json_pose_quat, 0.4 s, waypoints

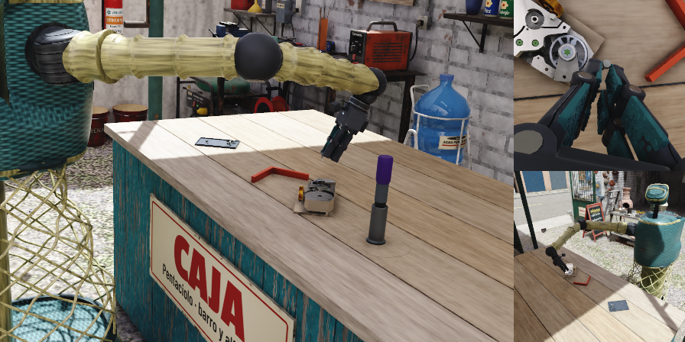R 781 -441 117, -40 15 -91, 35 94 0, 8. Base. Camera -347 -1968 643, 48 83 -30, 87 -48 6
{"arm": {"position": [0.781, -0.441, 0.117], "rotation": [0.213, -0.171, -0.961, -0.039], "gripper": 0.008}, "base": [0.000, 0.000, 0.000]}

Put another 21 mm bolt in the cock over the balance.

{"arm": {"position": [0.788, -0.488, 0.079], "rotation": [0.261, -0.146, -0.954, -0.035], "gripper": 0.000}}
